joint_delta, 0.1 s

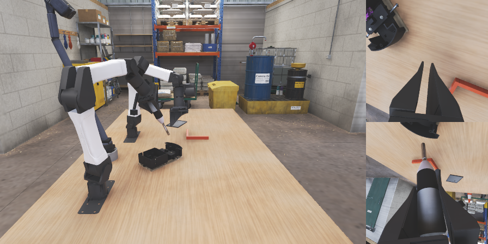R joints 64 -11 95 53 99 -18, 243 -11 242, 42 54 -73, -90 29 -31, 36. L joints 15 4 102 68 73 16, 308 169 123, 2 -31 -95, -1 95 -31, 12. Camera 368 -1014 498, 0 96 -30, 100 -1 -1

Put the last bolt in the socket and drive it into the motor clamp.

R514485533434530457490 L425481512510520500503
